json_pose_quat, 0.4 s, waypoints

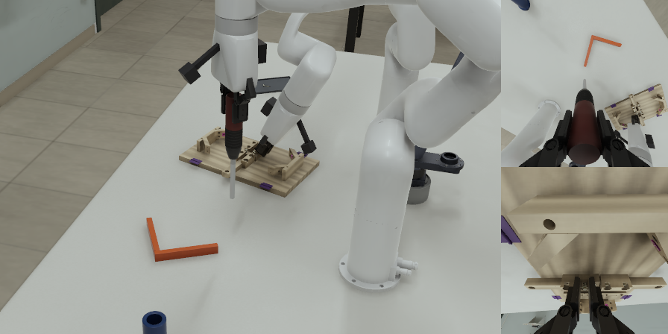R 362 -32 55, 42 -13 -90, 30 95 0, 11. L 353 334 335, -1 -1 -100, 69 -72 0, 34. Camera 65 1464 896, 19 -84 -51, -97 -24 4
{"right": {"position": [0.362, -0.032, 0.055], "rotation": [0.226, 0.149, 0.962, -0.034], "gripper": 0.011}, "left": {"position": [0.353, 0.334, 0.335], "rotation": [0.001, 0.928, 0.373, -0.004], "gripper": 0.034}}

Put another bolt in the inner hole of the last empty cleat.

{"right": {"position": [0.362, -0.032, 0.058]}, "left": {"position": [0.353, 0.334, 0.336], "gripper": 0.000}}
